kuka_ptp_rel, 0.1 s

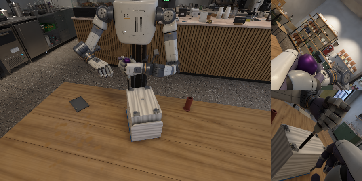R joints 19 29 -19 117 70 -73 -31, 472 -82 270, 12 32 -94, 33 88 34, 4, tips 17 33 106, 18 61 108, 6 44 74, -10 40 66, -21 39 60. L joints 13 15 -16 107 102 -58 25, 452 -10 382, -44 -89 10, -90 43 -8, 0, tips 37 -65 102, 20 -35 71, 5 -34 70, -9 -32 64, -22 -31 61. Torso joints 799. Base. Camera 1104 223 712, -77 -16 -62, -21 98 0

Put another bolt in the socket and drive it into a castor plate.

R: PTP_REL {A1 0.02, A2 -0.01, A3 0.00, A4 -0.06, A5 0.02, A6 0.00, A7 -0.03}
R: GRIP(4.1)
L: PTP_REL {A1 0.09, A2 0.00, A3 0.07, A4 -0.23, A5 0.12, A6 -0.11, A7 -0.14}
L: SET_middle({middle_x 0.0, middle_y 0.0, middle_z 1.0})
